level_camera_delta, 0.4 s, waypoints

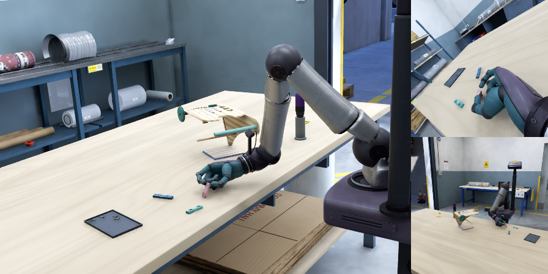R -34 588 1467, -51 35 -79, -84 0 54, 11, tips 18 28 107, 19 64 108, 7 44 63, -10 42 56, -22 41 52. Base. Camera 622, -2 28 96, 100 6 0

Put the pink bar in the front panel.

R504497506500500500505t499497499i499505500m500499511r500498507l500499506 B500500500
